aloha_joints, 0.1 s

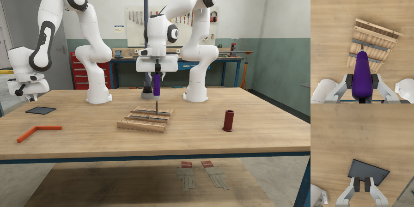R joints -15 5 -32 153 12 26 119, 324 -660 865, -1 7 -100, 5 -100 -7, 9. L joints 14 -1 25 134 1 47 37, 458 48 1004, 0 0 -100, 0 -100 0, 33. Camera 1343 5 1186, -94 4 -33, 4 100 0
[0.236, -0.014, 0.428, 2.330, 0.014, 0.817, 0.653, 0.41, -0.267, 0.093, -0.558, 2.678, 0.205, 0.459, 2.078, 0.11]

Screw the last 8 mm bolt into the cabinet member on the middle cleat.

[0.236, -0.015, 0.428, 2.329, 0.014, 0.820, 0.652, 0.00, -0.166, 0.183, -0.713, 2.690, 0.293, 0.348, 2.064, 0.12]
